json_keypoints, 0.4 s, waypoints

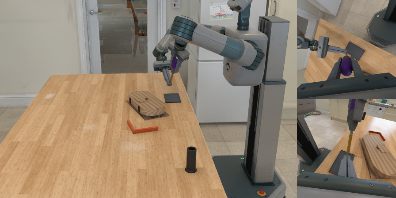R 445 -140 851, -20 76 -61, 97 26 0, 2. L 426 -63 971, 12 -48 -87, -57 68 -46, 34. Base. Camera 646 1947 1562, -3 -93 -36, -100 4 -1
{"right": {"points": [469.6, -232.0, 924.2, 434.8, -143.3, 850.5, 456.0, -137.7, 850.5]}, "left": {"points": [411.5, -4.4, 1075.0, 410.4, -43.9, 958.5, 441.3, -81.1, 983.6]}, "base": [0.0, 0.0, 0.000]}

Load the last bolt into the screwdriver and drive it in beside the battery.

{"right": {"points": [469.6, -231.8, 924.5, 434.2, -143.3, 850.7, 456.5, -137.4, 850.7]}, "left": {"points": [411.6, -9.1, 1066.2, 413.5, -52.4, 952.1, 438.8, -82.6, 972.6]}, "base": [-0.2, -0.1, 0.000]}
